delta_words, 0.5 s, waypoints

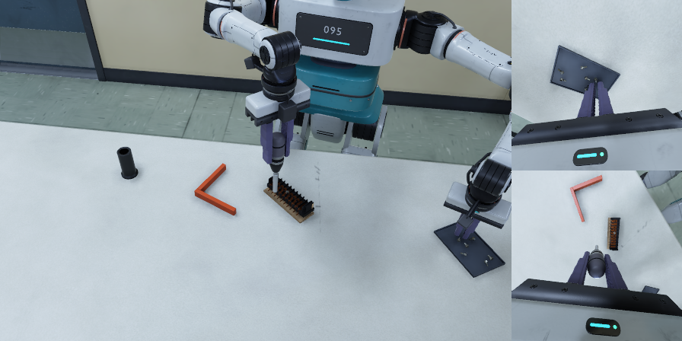R 47 714 777, 0 100 0, 86 0 51, 35. L 516 930 725, 14 97 22, -85 0 53, 8. Base. Camera 961, 0 70 71, 100 0 0

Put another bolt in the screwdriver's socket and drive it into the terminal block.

R up 1 tipaway 0 close 10 L right 2 down 14 away 3 ccw 1 open 1
